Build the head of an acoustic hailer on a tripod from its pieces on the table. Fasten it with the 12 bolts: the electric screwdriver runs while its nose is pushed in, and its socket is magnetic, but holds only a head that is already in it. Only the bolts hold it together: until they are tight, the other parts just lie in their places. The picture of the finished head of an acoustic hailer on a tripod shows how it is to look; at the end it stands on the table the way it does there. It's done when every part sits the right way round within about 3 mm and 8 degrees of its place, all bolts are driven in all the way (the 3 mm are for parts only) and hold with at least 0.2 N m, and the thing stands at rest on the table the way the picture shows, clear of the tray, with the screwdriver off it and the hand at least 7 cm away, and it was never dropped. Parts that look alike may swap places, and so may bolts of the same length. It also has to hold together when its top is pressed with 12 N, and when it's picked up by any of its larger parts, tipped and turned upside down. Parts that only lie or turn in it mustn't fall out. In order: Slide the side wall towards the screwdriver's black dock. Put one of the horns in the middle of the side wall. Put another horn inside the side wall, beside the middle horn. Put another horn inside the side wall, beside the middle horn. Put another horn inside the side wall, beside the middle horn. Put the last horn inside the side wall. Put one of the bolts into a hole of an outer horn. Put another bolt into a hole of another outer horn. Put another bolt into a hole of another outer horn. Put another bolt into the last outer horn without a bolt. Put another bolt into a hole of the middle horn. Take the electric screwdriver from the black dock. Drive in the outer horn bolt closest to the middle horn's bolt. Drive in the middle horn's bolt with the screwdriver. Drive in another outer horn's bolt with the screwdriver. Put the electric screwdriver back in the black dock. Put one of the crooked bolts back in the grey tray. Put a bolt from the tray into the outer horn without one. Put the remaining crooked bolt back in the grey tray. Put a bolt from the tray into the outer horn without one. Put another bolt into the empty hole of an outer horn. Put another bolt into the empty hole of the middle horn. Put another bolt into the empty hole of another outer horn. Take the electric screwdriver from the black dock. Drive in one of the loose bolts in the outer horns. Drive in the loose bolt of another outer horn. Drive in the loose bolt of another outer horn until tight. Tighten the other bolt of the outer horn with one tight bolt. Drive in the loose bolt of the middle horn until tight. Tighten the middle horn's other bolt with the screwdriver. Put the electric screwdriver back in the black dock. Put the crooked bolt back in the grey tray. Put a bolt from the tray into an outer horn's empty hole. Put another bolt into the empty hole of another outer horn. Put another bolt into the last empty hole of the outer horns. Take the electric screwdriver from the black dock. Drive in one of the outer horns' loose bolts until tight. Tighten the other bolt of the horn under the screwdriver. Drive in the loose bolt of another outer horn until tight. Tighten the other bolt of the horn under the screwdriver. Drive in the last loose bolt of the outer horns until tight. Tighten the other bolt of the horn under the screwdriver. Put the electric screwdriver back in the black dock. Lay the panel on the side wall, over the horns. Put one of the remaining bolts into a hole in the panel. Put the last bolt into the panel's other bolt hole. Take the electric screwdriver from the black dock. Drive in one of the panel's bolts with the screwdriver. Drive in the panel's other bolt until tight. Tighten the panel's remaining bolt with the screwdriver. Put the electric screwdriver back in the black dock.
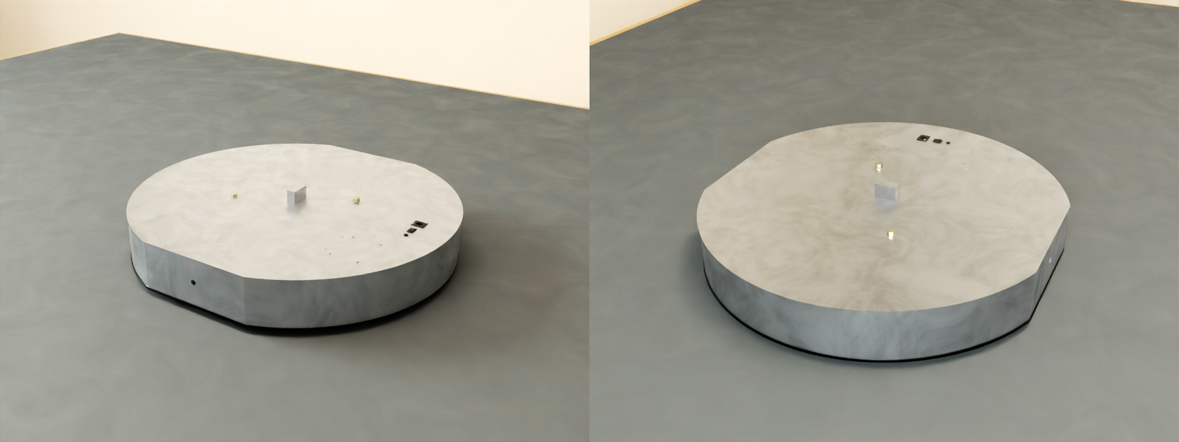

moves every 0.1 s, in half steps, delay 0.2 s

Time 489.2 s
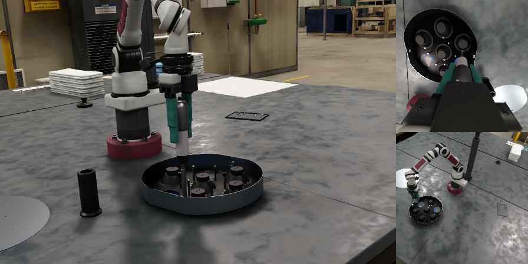C516 R486570490499600498437498422035

hold
hold
hold
hold
hold
